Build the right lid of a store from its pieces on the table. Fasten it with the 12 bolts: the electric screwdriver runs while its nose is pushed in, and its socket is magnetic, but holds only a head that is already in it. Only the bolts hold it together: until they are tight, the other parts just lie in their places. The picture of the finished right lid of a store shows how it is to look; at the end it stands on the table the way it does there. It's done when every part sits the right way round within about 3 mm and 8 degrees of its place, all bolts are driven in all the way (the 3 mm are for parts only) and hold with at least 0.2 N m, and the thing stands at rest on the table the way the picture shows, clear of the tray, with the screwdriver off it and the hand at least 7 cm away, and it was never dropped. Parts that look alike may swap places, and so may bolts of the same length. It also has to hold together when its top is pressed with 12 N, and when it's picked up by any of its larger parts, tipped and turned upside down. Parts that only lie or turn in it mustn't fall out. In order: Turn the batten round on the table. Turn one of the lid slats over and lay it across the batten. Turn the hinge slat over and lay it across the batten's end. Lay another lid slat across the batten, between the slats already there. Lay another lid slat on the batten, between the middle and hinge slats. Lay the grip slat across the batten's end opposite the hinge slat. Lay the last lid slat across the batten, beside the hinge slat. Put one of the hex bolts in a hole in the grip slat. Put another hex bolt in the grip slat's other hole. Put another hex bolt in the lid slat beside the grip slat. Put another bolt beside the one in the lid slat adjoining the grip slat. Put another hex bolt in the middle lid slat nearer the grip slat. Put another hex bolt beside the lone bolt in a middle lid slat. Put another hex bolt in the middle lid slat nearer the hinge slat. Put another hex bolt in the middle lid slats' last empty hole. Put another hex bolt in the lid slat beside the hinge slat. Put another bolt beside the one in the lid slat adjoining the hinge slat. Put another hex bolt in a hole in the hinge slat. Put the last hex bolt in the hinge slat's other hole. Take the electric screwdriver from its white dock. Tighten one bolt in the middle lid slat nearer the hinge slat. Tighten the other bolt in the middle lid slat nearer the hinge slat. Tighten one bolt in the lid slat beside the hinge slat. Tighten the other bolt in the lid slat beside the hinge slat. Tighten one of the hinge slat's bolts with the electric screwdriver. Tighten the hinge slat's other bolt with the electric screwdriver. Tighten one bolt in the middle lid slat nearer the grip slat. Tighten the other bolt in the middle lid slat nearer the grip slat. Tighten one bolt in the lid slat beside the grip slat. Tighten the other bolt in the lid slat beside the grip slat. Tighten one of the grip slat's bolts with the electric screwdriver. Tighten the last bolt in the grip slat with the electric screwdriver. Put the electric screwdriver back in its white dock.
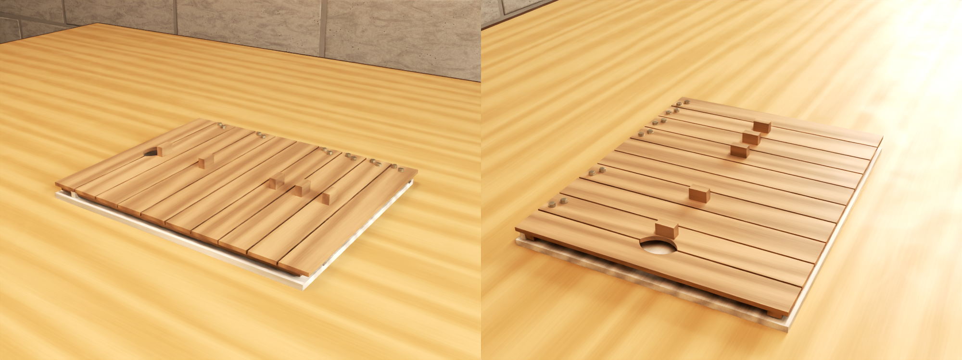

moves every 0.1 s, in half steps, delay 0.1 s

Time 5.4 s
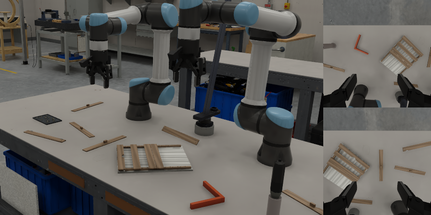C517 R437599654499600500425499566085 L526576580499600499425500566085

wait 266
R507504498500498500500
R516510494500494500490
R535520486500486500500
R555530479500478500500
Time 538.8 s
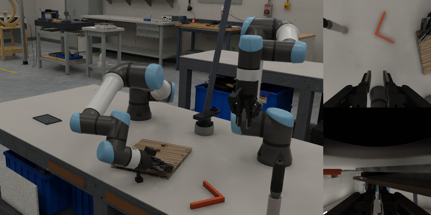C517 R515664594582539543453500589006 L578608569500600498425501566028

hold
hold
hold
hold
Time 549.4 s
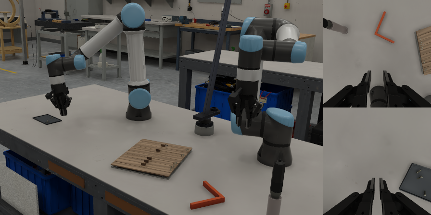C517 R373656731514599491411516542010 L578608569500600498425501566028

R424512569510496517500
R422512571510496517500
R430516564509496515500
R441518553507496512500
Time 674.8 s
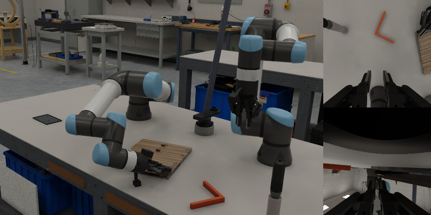C517 R513663586584538540454508588006 L578608569500600498425501566028

hold
R500500500
R497500503
R493500504
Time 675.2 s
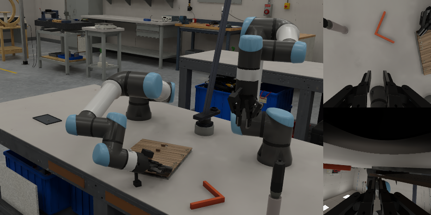C517 R514663586583537540454508588006 L578608569500600498425501566028

hold
R498502499
hold
hold
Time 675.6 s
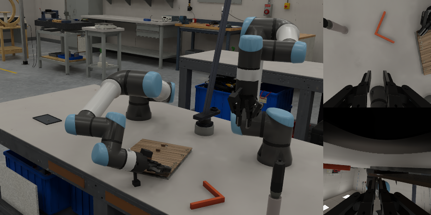C517 R513663587583538540454508588006 L578608569500600498425501566028

hold
hold
hold
hold
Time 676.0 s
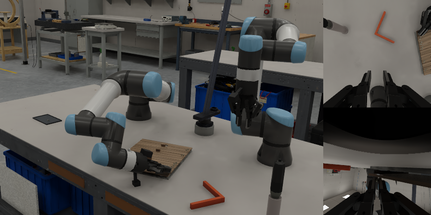C517 R513663587583537540454508588006 L578608569500600498425501566028

hold
hold
hold
hold
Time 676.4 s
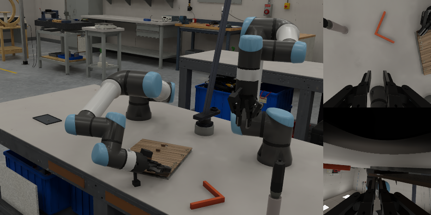C517 R513663587583537540454508588006 L578608569500600498425501566028

hold
hold
hold
hold
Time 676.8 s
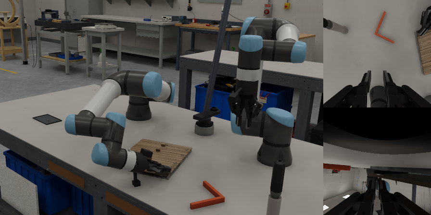C517 R513663587584537540454508588006 L578608569500600498425501566028

hold
hold
hold
hold
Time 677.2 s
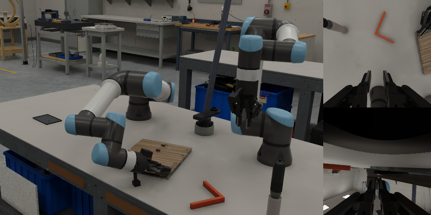C517 R513663587584537540454508588006 L578608569500600498425501566028

hold
hold
hold
hold
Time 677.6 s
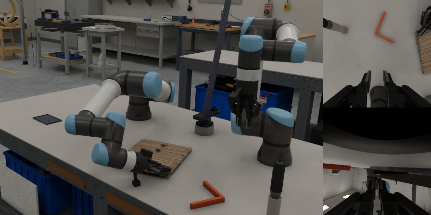C517 R513663587584537540454508588006 L578608569500600498425501566028

hold
hold
hold
hold
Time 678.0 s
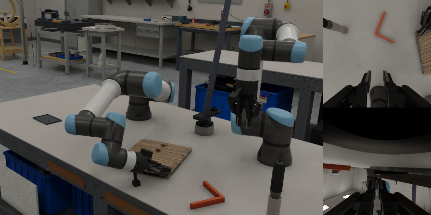C517 R513663587584537540454508588006 L578608569500600498425501566028

hold
hold
hold
hold
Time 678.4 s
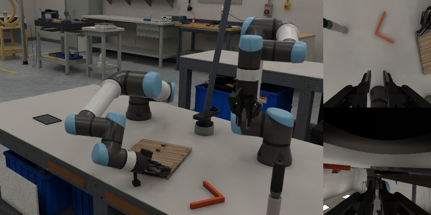C517 R513663587584537540454508588006 L578608569500600498425501566028

hold
hold
hold
hold
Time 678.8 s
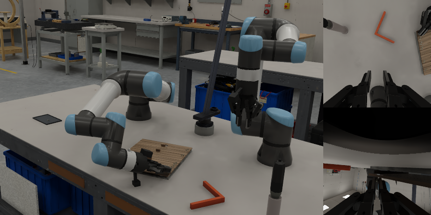C517 R513663587584537540454508588006 L578608569500600498425501566028

hold
hold
hold
hold
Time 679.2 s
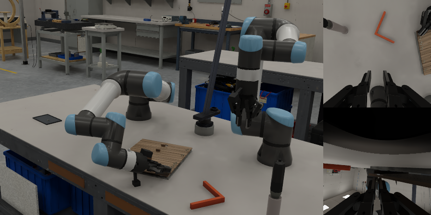C517 R513663587584537540454509588006 L578608569500600498425501566028

hold
hold
hold
hold
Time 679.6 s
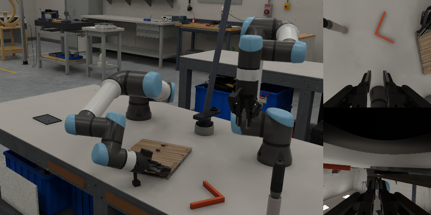C517 R513663587584537540454509588006 L578608569500600498425501566028

hold
hold
hold
hold
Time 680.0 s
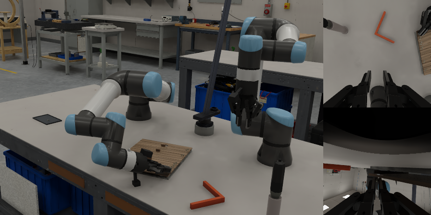C517 R513663587584537540454509588006 L578608569500600498425501566028

hold
hold
hold
hold
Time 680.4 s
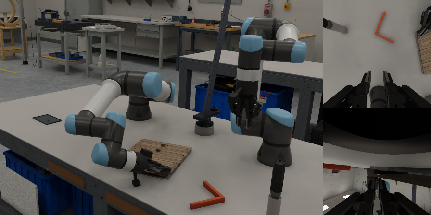C517 R513663587584537540454509588006 L578608569500600498425501566028

hold
hold
hold
hold
hold
